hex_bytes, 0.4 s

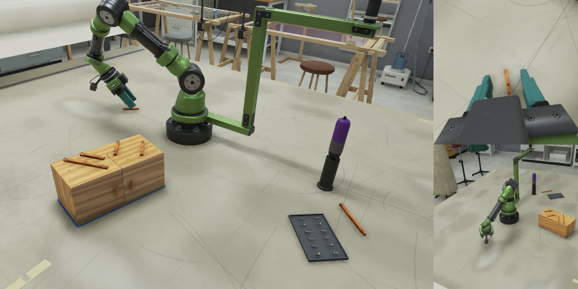R -314 553 1250, 56 82 10, 18 0 -98, 53. Camera 1348, 3 51 86, 100 -6 0

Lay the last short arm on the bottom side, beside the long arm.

7D180084180080080085C
